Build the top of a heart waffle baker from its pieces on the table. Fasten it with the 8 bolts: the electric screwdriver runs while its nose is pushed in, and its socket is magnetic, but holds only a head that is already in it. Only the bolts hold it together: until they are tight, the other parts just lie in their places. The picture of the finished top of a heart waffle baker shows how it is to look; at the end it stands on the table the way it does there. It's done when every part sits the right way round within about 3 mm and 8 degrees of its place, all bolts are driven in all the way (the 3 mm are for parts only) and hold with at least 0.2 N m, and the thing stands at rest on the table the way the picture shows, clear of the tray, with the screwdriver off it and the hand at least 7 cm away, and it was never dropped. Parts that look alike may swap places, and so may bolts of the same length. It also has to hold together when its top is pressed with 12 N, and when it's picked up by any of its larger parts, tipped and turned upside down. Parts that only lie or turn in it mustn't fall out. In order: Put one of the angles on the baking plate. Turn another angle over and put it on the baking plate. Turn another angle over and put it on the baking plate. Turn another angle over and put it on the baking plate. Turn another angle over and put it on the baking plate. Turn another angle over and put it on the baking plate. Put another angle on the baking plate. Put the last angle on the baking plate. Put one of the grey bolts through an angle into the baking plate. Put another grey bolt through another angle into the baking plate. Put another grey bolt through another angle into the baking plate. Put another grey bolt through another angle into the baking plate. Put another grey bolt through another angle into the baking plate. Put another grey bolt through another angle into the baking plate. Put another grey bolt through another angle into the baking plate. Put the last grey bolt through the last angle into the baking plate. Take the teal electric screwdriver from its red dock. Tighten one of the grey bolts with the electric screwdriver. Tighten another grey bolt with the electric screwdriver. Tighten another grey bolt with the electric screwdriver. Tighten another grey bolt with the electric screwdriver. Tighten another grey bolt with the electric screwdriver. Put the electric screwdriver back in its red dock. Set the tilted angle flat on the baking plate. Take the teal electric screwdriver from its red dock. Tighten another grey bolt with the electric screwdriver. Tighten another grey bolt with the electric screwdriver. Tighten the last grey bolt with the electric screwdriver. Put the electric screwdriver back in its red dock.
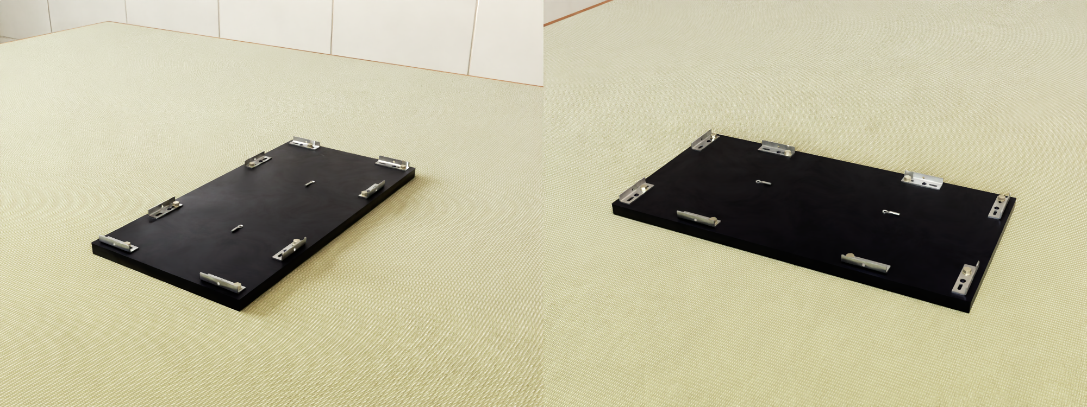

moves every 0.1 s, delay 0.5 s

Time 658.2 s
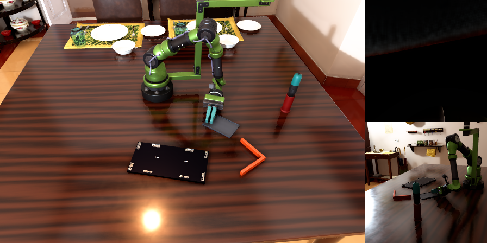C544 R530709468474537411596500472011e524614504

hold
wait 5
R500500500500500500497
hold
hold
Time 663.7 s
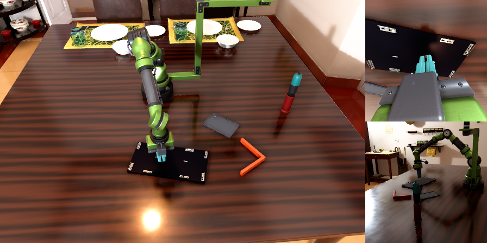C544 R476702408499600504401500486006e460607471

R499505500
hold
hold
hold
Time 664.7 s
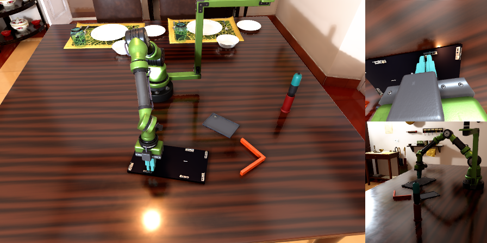C544 R468707401498599490401500517006e458607471

hold
R500500500500501500500
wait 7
R500501500
R501503500
R501503500
R500502500
R500502500
R500502500
R500502500
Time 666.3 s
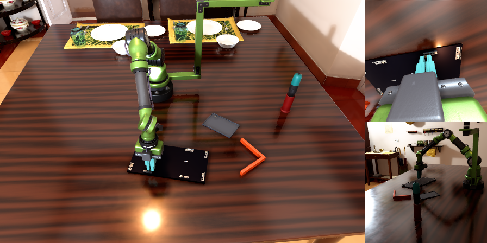C544 R468707401498599490402500517006e458607471

hold
R500502500
hold
R500501500
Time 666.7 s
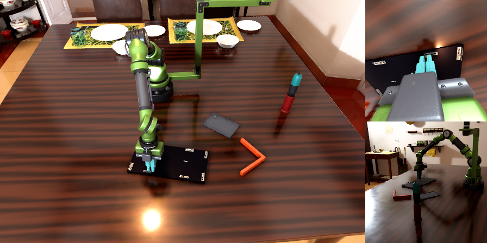C544 R468708401498599490402500517006e458608471

R500501500
R500502500
R500502500
hold
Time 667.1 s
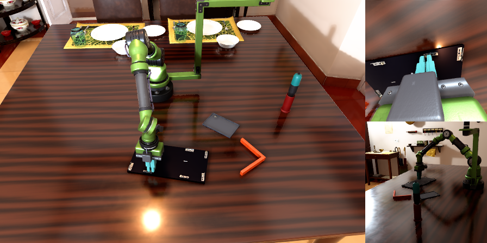C544 R468709401498599490402500517006e458608470

R500502500
hold
hold
hold
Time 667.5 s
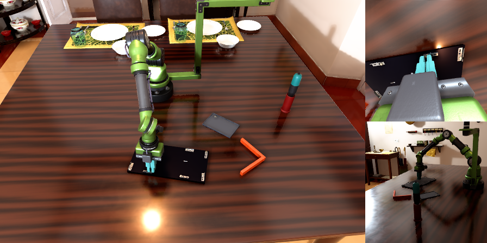C544 R468710401498599490402500517006e458608470

hold
hold
R500503500
hold
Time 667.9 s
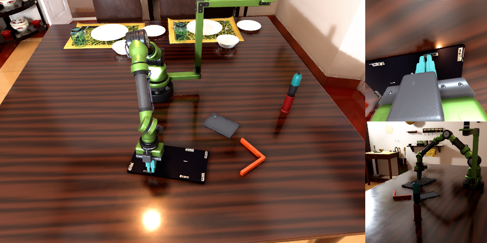C544 R468710401498599490402500518006e458608470

hold
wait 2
Re516499499
hold
R500502500
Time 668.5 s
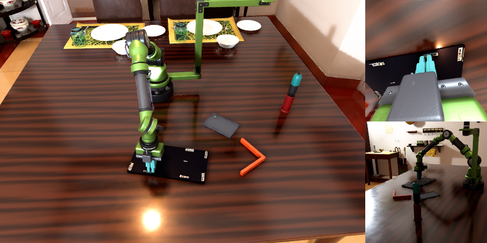C544 R468710401498599490402500518006e458608470

R500502501501500500514
R500502501501500500504
R500501501500500500500
R500500500
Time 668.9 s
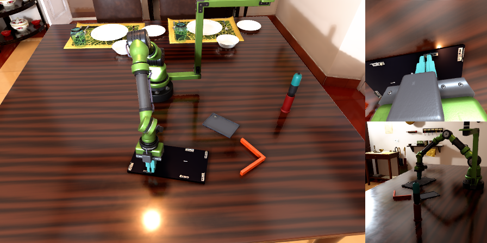C544 R468710401498599490402500518006e461608470

R501498500500500500540
R500497500500500500540
R500497500500500500540
R500498500500500500540
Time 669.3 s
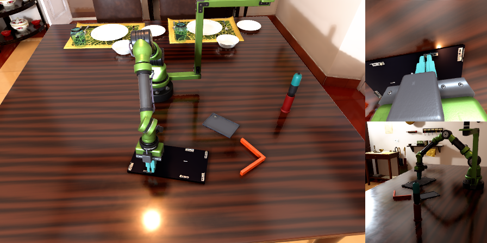C544 R468710401498600490402500517006e462608470

R500499500500500500539
hold
hold
hold
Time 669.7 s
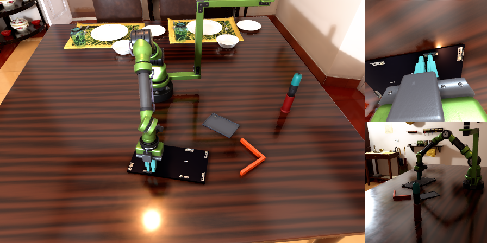C544 R468709402498599490401500517010e462607471

hold
hold
hold
hold
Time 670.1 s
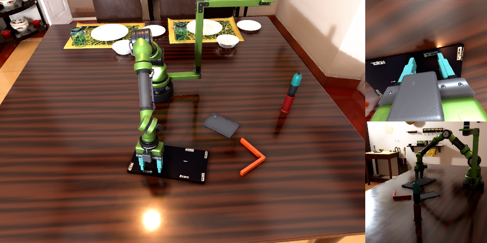C544 R468709402498600490401500517061e462607471

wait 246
R500497500
R501493500
R503486502502501500500
R506479505506503499495
R514480512513506497500
R524484519520510495500
R532490526526513492500
R537494530530516489500
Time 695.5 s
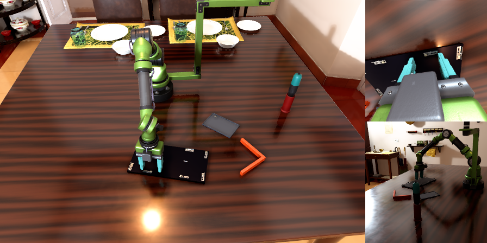C544 R468707402498600490402500517061e462607471

R541496532531517486495
R543496533531517484500
R545496532530518482495
R546496531528519481500
